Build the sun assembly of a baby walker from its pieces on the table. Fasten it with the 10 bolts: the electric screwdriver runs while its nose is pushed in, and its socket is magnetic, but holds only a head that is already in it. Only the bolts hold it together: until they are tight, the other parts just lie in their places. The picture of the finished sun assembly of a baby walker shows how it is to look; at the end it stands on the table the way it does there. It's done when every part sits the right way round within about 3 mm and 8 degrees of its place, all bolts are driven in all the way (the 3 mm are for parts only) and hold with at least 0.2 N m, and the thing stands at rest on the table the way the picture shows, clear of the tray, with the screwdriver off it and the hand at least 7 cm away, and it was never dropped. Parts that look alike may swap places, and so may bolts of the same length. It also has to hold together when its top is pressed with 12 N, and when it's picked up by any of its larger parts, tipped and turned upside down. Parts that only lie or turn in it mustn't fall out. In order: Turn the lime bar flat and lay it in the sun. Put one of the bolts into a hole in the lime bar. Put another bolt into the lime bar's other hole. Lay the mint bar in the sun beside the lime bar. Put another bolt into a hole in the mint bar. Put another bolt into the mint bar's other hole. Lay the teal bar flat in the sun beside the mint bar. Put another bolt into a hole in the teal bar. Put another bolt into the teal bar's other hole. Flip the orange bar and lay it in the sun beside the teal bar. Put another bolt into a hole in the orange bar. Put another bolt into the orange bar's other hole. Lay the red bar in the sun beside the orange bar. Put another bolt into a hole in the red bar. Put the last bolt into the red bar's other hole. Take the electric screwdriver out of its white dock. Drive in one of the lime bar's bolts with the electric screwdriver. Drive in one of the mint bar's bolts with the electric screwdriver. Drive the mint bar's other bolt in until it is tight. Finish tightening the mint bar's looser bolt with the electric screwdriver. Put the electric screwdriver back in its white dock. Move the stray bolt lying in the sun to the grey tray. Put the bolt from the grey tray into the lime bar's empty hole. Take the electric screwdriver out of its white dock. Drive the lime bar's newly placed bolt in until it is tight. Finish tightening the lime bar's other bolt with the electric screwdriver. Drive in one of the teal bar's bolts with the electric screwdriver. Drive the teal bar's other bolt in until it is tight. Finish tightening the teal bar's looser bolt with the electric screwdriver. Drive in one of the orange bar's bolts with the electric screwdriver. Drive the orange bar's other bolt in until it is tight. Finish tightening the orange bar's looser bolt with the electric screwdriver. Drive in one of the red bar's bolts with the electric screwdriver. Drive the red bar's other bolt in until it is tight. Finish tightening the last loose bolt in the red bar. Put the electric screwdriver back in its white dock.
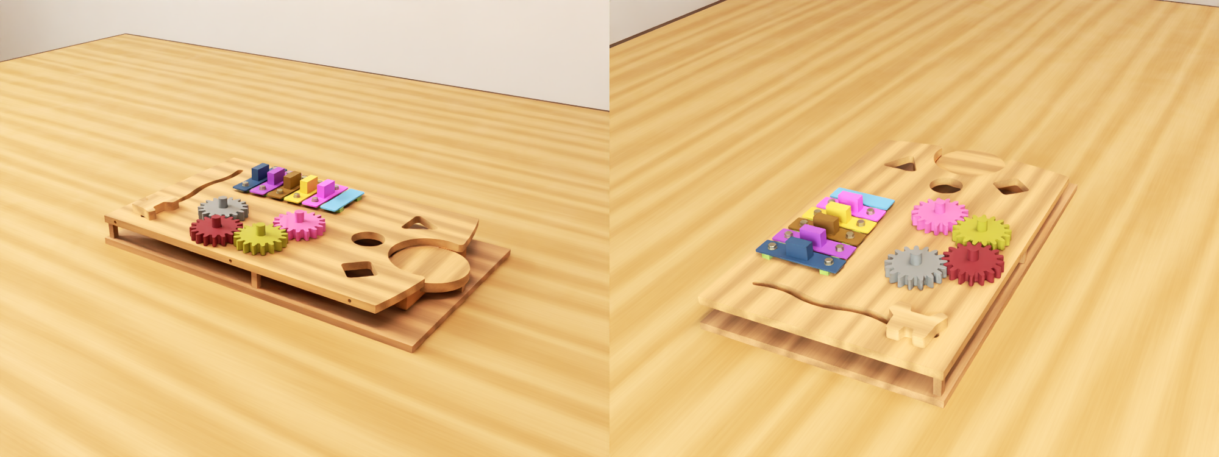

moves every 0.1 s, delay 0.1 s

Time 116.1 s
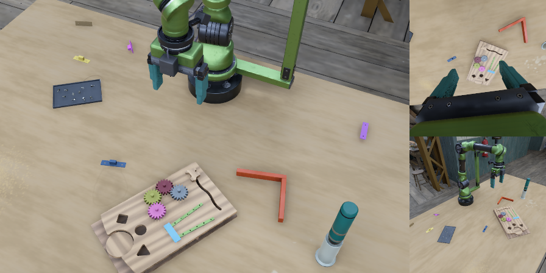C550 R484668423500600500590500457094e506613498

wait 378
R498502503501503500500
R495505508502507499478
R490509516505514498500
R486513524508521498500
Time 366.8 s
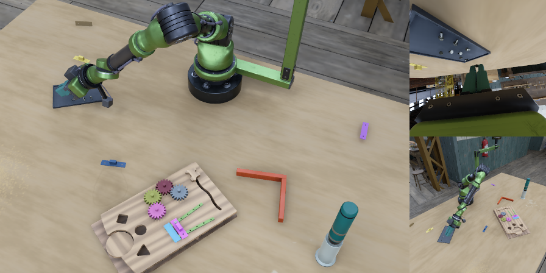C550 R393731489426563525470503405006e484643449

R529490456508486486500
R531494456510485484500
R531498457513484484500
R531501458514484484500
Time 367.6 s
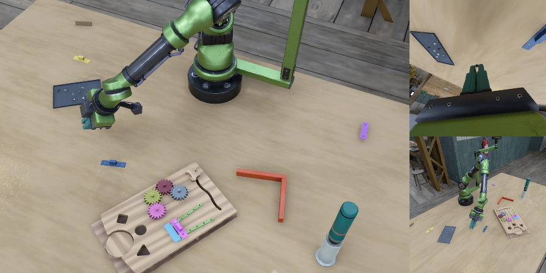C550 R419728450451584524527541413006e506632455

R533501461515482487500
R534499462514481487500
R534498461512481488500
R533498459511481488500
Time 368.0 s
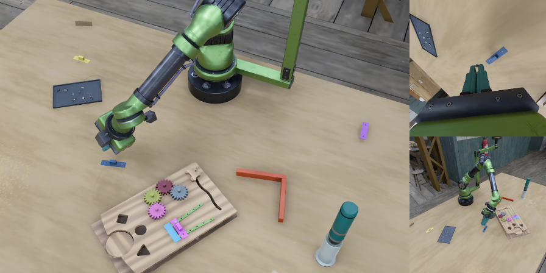C550 R434728432460586530559550436006e509633453

R533498459510480487500
R533498461509479487500
R533498461509478487500
R533500460509478487500
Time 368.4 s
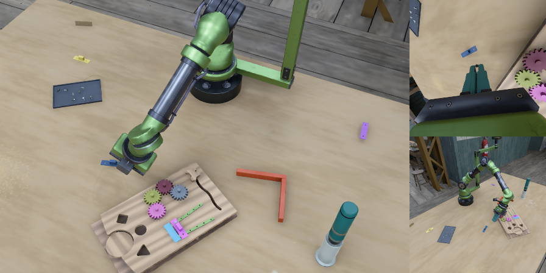C550 R449727414467589532584543467006e509636450

R534501459507478487500
R535501459505477487500
R535500460504476487500
R535500460503475487500
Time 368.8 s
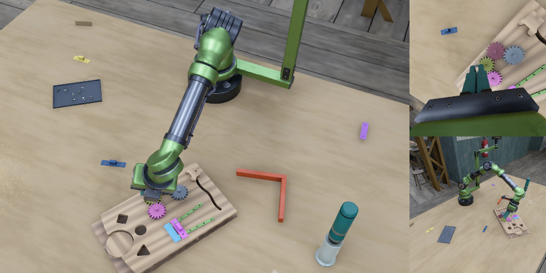C550 R462727398473591531596529498006e508643445

R535500460501475487500
R534500461500475486500
R532500465499477487500
R527500471498480490500
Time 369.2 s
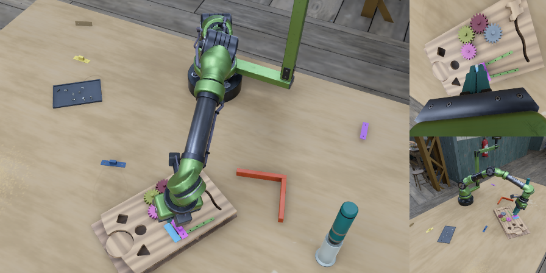C550 R479726378483596524591507540006e506652439

R518503481498486493500
R510508490499493496500
R505508495499497498500
R502506498
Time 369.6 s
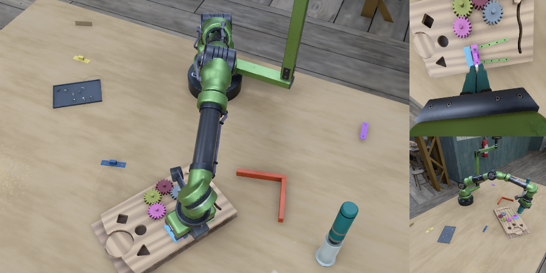C550 R487729370487597519583500555006e506659435

R500503500
hold
R500500500
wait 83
R499502501
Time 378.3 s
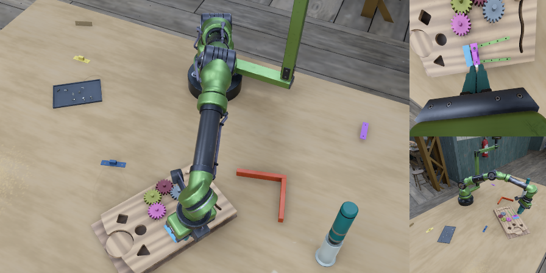C550 R487730370488597518583500556006e506659435

R498507502
R498509502
R499509501
R499507501
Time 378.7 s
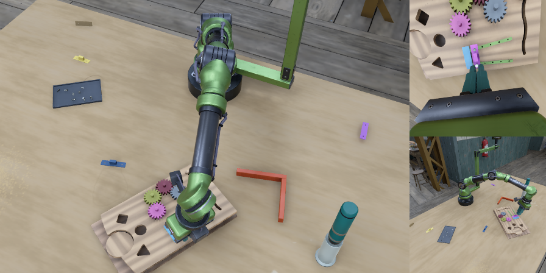C550 R486732371488597518583500556006e505659435

R499505500
R499504500
R499504500
R500503500
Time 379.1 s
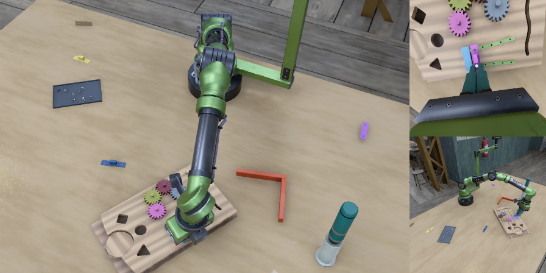C550 R486735371488598518583500556006e505660435

hold
hold
hold
hold
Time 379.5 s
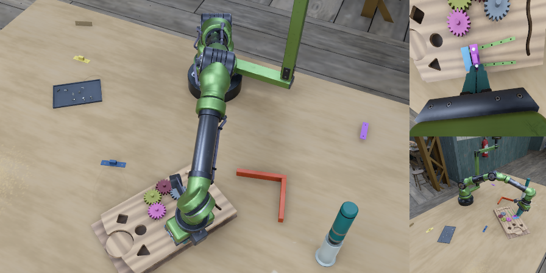C550 R486735371488597519583500556006e505660435

hold
hold
hold
hold
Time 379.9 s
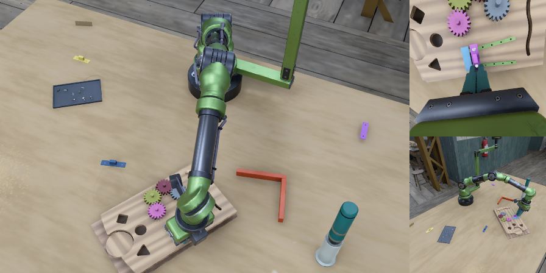C550 R486735371488597519583500556006e505660435

hold
hold
hold
hold
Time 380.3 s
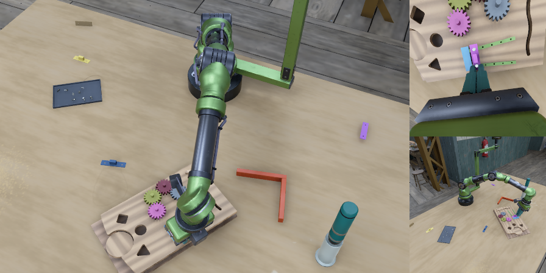C550 R486735371488597518583500556006e505660435

hold
hold
hold
hold
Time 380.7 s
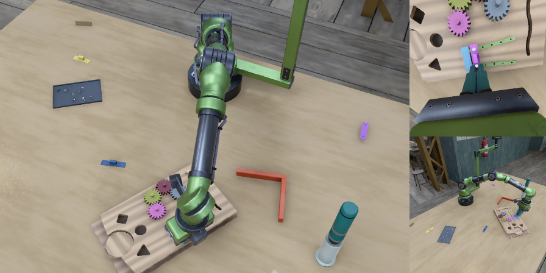C550 R486735371488597518583500556006e505660435

hold
hold
hold
hold
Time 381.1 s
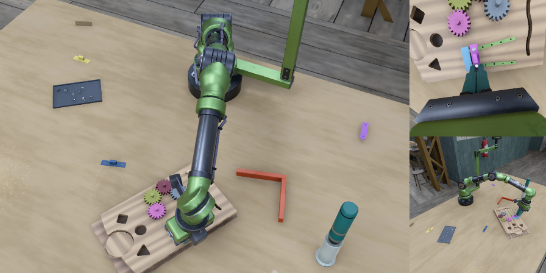C550 R486735371488597518583500556006e505660435

hold
R500500500500500500514
R500500500500500500504
hold
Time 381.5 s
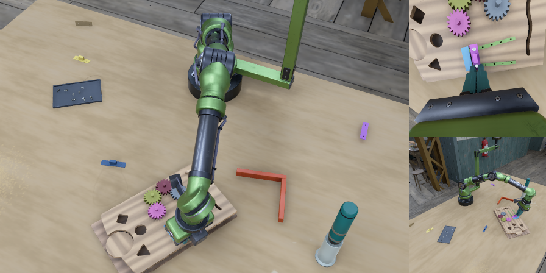C550 R486735371488597518583500556006e505660435

hold
hold
hold
hold
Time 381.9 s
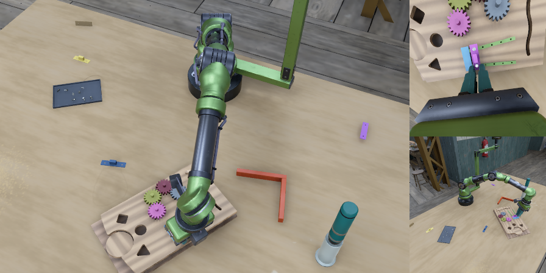C550 R486735371488597518583500556010e505660435

hold
hold
hold
hold
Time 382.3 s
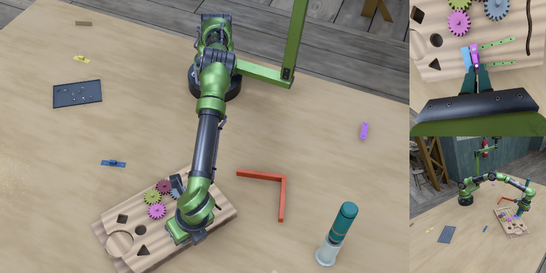C550 R486735371488597518583500556010e505660435

hold
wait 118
R500499500
R500494501
R499487502501500500522
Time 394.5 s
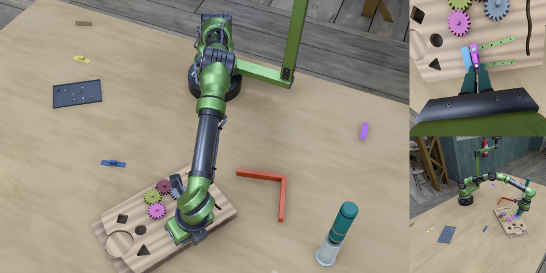C550 R486735371488597519583500556010e505660435

R492485511504502499500
R484486523507504498500
R478491536510506497500
R474496546513507497500
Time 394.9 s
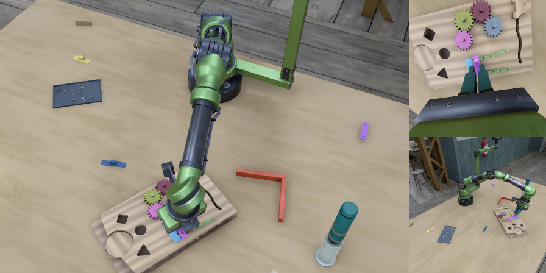C550 R481729378491596526585494552017e503656437

R473497550513508496500
R475497549512509495500
R476498548512510494500
R476499547511511494500e485492508
